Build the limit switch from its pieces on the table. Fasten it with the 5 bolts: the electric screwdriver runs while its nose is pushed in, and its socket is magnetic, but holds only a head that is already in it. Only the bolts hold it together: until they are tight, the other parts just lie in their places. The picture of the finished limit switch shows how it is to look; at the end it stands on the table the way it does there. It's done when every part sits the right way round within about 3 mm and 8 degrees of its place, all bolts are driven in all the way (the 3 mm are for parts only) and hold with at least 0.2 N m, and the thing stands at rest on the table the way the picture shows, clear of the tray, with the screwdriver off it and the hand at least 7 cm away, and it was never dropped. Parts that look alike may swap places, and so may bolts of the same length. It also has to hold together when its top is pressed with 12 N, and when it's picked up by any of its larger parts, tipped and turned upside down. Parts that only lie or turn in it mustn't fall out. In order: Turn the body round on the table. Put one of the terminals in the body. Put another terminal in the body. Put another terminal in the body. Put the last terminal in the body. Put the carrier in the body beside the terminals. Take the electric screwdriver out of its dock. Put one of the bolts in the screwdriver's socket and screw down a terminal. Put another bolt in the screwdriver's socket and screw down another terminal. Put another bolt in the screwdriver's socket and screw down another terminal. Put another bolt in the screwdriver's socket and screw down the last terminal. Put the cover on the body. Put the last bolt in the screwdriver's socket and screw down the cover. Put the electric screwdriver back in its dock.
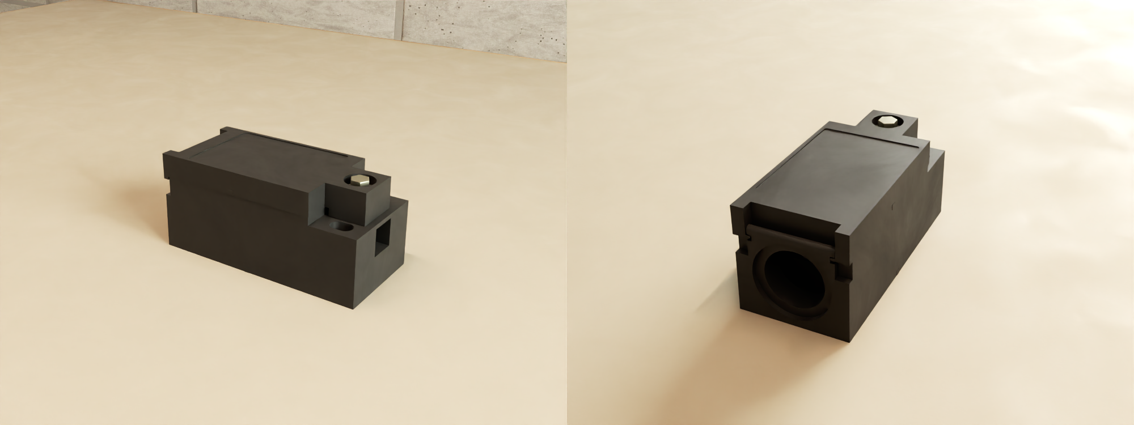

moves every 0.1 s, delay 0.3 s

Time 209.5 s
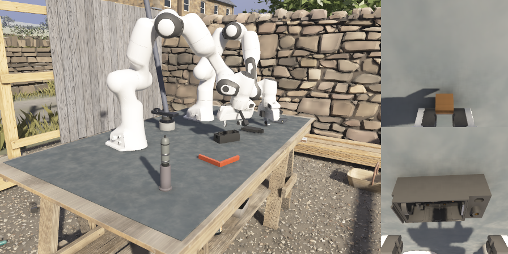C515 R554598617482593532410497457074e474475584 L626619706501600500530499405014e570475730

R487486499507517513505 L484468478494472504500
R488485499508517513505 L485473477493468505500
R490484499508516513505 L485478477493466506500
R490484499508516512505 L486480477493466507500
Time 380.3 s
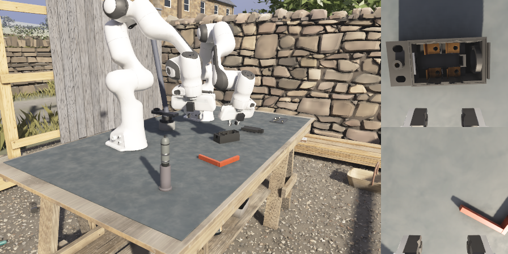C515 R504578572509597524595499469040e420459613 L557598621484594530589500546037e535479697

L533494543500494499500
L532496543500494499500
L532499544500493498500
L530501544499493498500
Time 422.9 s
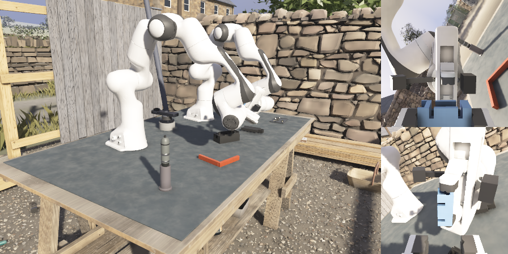C515 R564570606532495595586544473028e475479572 L568569615435487425459589520042e557478707

R505498512
R504499509
R502500506
R500500504
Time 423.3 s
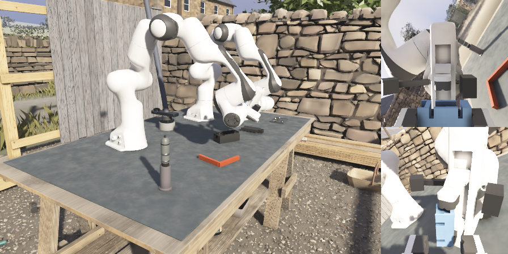C515 R567568612533494594585546474028e475479574 L568569615435487425459589520042e557478707

R500500502
hold
R500500500500500500495
hold
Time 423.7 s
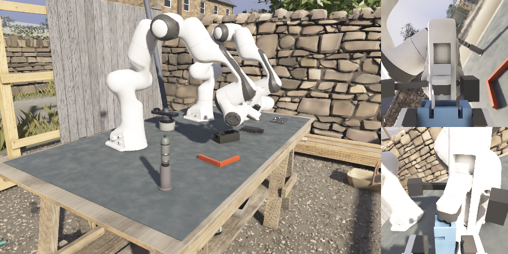C515 R568568615533494594585546474028e476479575 L568569615435487425459589520042e557478707

hold
R500500500500500500495
hold
R500500500500500500495 L500500500
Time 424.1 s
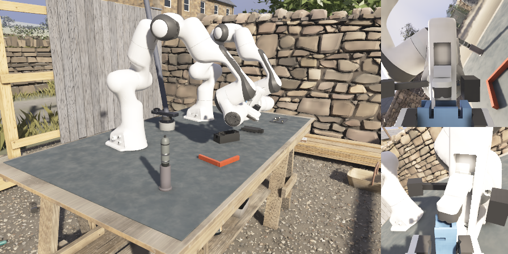C515 R568568615533494594585546474023e476479575 L568569615435487425459589520042e557478707

hold
hold
hold
R500500501500500500495
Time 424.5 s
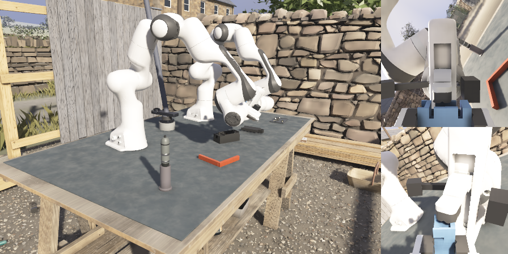C515 R568568615533494594585546474017e476479575 L568569615435487425459589520042e557478707

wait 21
L500500499500500500514
R499500500 L500500500500500500513
hold
L502500502
L504500505
L508502510
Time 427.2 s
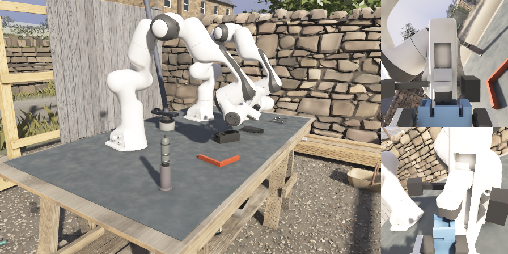C515 R567569615533494594585546474017e476479575 L568569615435487425459589520055e557478707

R500501499 L511503516
R496504498498500501500 L517503524500500498500
R492508497496500502500 L520502529499500495500
R487513497491500505500 L518503532497501488500
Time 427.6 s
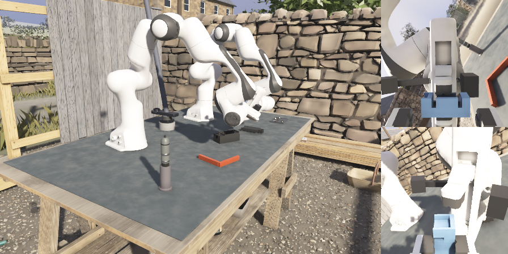C515 R567568615533494594585546474017e476479575 L570569618435487425459589520055e558478708

R485517499485500508500 L514504532496502480500
R486518503480500510500 L511502528494503472500
R488518506477500511500 L509501525493504467495
R490519509476501512500 L506502525493506465500
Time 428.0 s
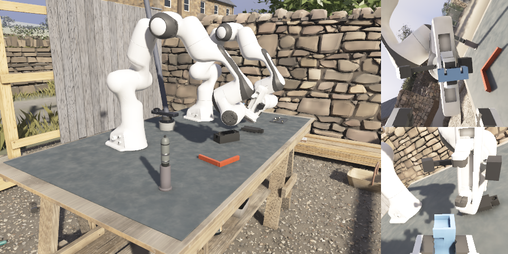C515 R563574614533507594581548468017e473476577 L578571632433495426474595517055e559475714

R491519509475502512500 L505502527493508465495
R491518510475502512500 L503503526493510466495
R492517510475502512500 L503502524493512466495
R492517511475502512500 L502502524494514467495
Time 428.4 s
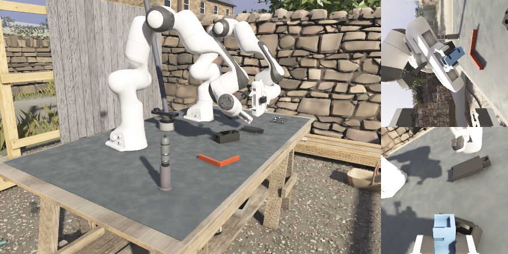C515 R559580616531537587574548453017e468471584 L581572642432517429516598508048e555470720

R492518510475502512500 L502501525494516468500
R492518509475503511500 L502502526494518469500
R493518508475503511500 L503502526495519469500
R493517509475503510500 L502501526496521470500
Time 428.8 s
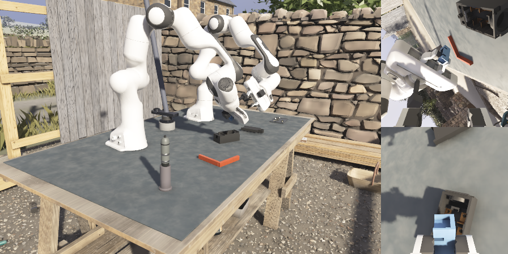C515 R555587620524569568565541436017e464467593 L582573652434543438560580492040e548464729

R493517508476503510500 L501500526497523471500
R493517507476503508500 L501501527497525473500
R494518506477503508500 L502501527498526474500
R494520506480503507500 L501502527499527475500
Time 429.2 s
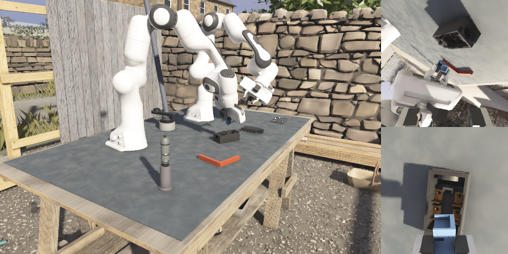C515 R552594623514591539556525421017e465467599 L583573663442565451582547466040e540460739

R495522504482502506500 L500503527500528476500
R496521502487501504500 L498504528501529478500e485499523
R498516501492501502500 L498504528502530480500
R499509500 L497505527503529482500
